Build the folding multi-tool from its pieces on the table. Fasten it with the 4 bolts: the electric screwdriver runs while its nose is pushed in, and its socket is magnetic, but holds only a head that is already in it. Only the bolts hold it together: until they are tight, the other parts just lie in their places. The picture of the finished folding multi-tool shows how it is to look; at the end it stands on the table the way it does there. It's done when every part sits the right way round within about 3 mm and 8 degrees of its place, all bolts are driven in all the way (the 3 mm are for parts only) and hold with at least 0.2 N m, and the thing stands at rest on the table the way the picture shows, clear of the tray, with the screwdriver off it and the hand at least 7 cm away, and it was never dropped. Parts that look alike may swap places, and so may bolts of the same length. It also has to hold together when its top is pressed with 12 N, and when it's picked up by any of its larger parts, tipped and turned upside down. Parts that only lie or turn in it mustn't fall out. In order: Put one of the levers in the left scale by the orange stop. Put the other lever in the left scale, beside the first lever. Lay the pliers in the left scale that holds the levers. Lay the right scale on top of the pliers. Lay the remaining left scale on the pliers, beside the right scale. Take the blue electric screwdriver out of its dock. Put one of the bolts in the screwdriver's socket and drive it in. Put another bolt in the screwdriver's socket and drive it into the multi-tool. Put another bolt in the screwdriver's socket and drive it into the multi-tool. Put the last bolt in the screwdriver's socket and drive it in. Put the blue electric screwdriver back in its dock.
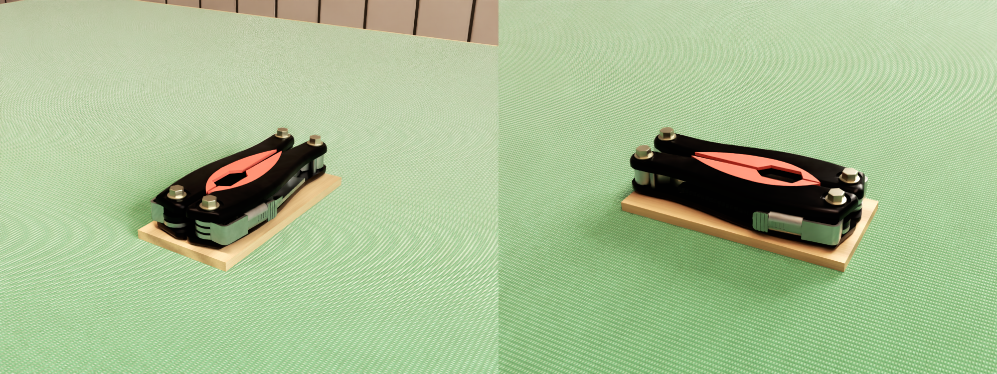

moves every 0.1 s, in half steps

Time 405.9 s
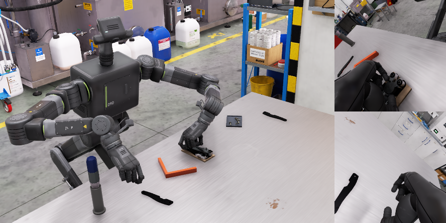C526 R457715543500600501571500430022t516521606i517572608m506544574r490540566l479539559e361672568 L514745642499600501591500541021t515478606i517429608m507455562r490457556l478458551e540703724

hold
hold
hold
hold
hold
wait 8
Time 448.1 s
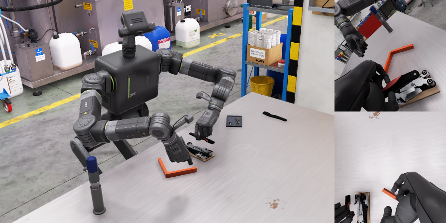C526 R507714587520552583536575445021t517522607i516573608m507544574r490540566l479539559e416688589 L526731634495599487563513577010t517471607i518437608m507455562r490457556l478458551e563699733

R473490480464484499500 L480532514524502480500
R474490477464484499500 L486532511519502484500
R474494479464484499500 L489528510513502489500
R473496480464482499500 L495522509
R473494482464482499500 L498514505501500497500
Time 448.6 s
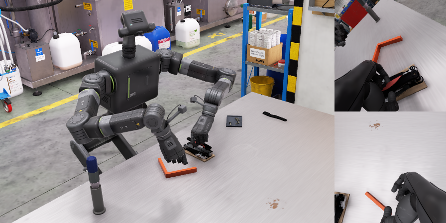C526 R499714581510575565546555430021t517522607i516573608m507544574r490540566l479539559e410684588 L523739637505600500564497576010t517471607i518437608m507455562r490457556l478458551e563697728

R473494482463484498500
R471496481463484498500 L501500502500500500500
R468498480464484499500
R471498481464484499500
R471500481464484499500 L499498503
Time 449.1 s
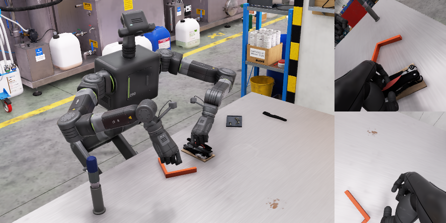C526 R492714574503592539557530424021t517522607i516573608m507544574r490540566l479539559e402682588 L524740637505600500564497577010t517471607i518437608m507455562r490457556l478458551e562698728

R469500482464484499500
R469500482464484499500
R470498483464484499500e459492507
R472498483469484500500
R474496484471486499500
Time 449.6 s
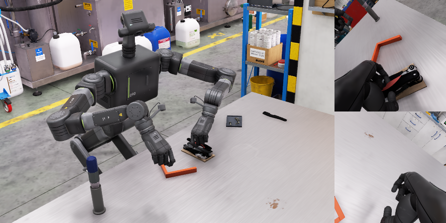C526 R484715568500599510568507427021t517522607i516573608m507544574r490540566l479539559e391681590 L524740637505600500564497577010t517471607i518437608m507455562r490457556l478458551e562698728

R480498490478490500500
R487498495485494501500
hold
R498498501497500499500
hold
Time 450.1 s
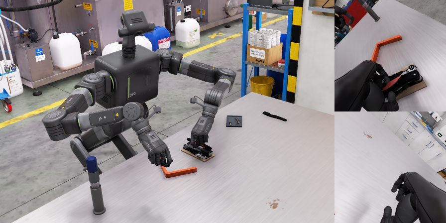C526 R482715566500600501571500429021t517522607i516573608m507544574r490540566l479539559e387681591 L524740637505600500564497577010t517471607i518437608m507455562r490457556l478458551e562698728

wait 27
Lt499495496
hold
hold
hold
hold
hold
hold
hold
hold
hold
hold
hold
hold
L501500502
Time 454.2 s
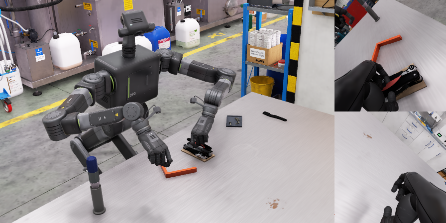C526 R482715566500600501571500429021t517522607i516573608m507544574r490540566l479539559e387681591 L524740637505600500564497577010t517471607i518437608m507455562r490457556l478458551e562698728

L501504502499500498500
L501508502
L499510503
L499508503497500499500
hold
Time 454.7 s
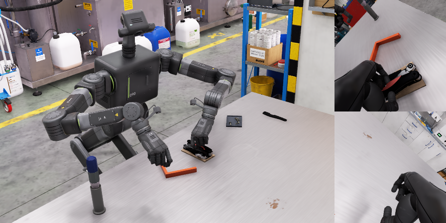C526 R482715566500600501571500429021t517522607i516573608m507544574r490540566l479539559e387681591 L524742637506600499564497577010t517471607i518437608m507455562r490457556l478458551e562699728

hold
hold
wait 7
Li502509497
hold
hold
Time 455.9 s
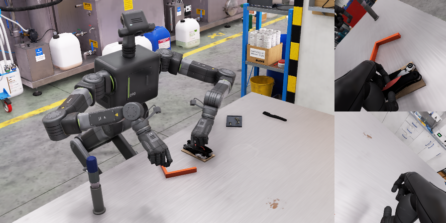C526 R482715566500600501571500429021t517522607i516573608m507544574r490540566l479539559e387681591 L524742637506600498564497577010t517471607i518437609m507455562r490457556l478458551e562699728

Li501509496
hold
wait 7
Lt500495497
hold
hold
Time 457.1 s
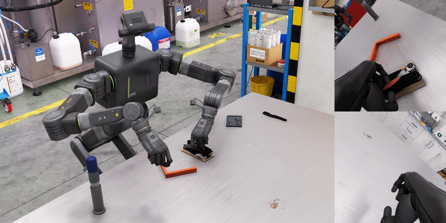C526 R482715566500600501571500429021t517522607i516573608m507544574r490540566l479539559e387681591 L524742637506600498564497577010t516471607i518437609m507455562r490457556l478458551e562699728

L501502502501500502500
L500504500
L500504500501498502500
L500500500
hold
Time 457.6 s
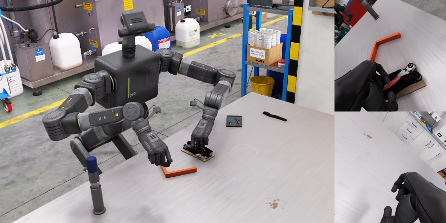C526 R482715566500600501571500429021t517522607i516573608m507544574r490540566l479539559e387681591 L524743636505600499564497577010t516471607i518437609m507455562r490457556l478458551e562699728

L503500501
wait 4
L500500500
L499498498
hold
L502500499
L502500499500500500500
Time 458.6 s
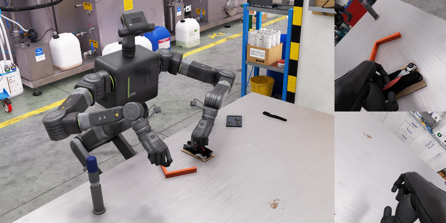C526 R482715566500600501571500429021t517522607i516573608m507544574r490540566l479539559e387681591 L524743636505600499564497577010t517471607i518437609m507455562r490457556l478458551e562699727

L503500501
hold
L504500503
hold
L502500504
hold
L501500502
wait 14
Li502509495
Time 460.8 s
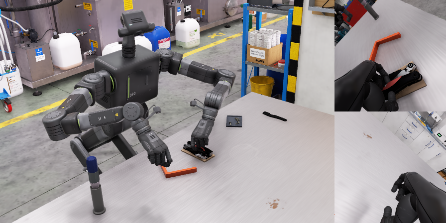C526 R482715566500600501571500429021t517522607i516573608m507544574r490540566l479539559e387681591 L524743636505600499564497577010t517471607i518437609m507455562r490457556l478458551e562699728

hold
hold
Li501509496
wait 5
Lt500495497
hold
L501498502501498502500
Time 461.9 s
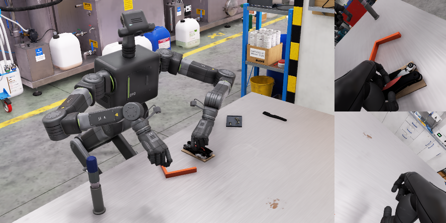C526 R482715566500600501571500429021t517522607i516573608m507544574r490540566l479539559e387681591 L524743636505600499564497577010t517471607i518437608m507455562r490457556l478458551e562699728

L501496502501496502500
L501496502501496502500
L503496501
hold
L499498503
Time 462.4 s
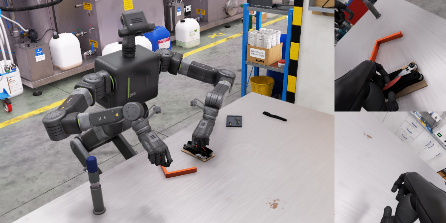C526 R482715566500600501571500429021t517522607i516573608m507544574r490540566l479539559e387681591 L524743636505600500562497578010t517471607i518437608m507455562r490457556l478458551e562699728

hold
hold
hold
L499500503
hold
L498500501
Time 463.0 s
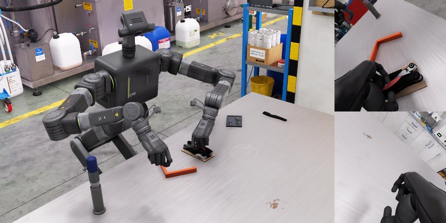C526 R482715566500600501571500429021t517522607i516573608m507544574r490540566l479539559e387681591 L524743636504600500562497578010t517471607i518437608m507455562r490457556l478458551e562699728

hold
L500500500
L503500501i501509497
hold
L502500504
L503500505
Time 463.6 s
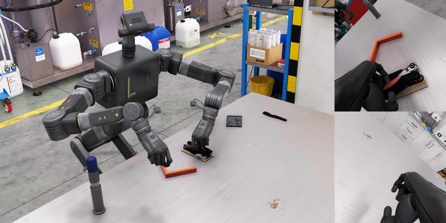C526 R482715566500600501571500429021t517522607i516573608m507544574r490540566l479539559e387681591 L524743636504600500562497578010t517471607i518437608m507455562r490457556l478458551e562699727

L501500506
Lt501495497
L497502504
hold
L496502502
